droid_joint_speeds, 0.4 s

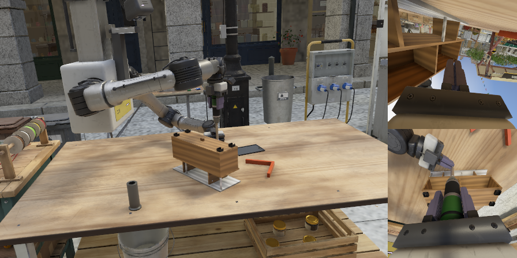R joints 102 7 -95 89 102 -86 27, 485 72 290, 0 1 -100, 82 -58 0, 33. L joints 25 39 -46 102 114 -35 108, 482 83 92, 23 -96 -18, 97 24 0, 2. Torso joints 304. Base. Camera 564 -1317 629, -13 94 -30, 99 11 -6

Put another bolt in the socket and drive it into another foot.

[-0.03, 0.00, -0.02, 0.01, -0.03, 0.02, 0.01, 0.99, 0.00, 0.00, 0.00, 0.01, 0.00, 0.00, 0.01, 1.00, 0.000, 0.000, 0.000, 0.000]
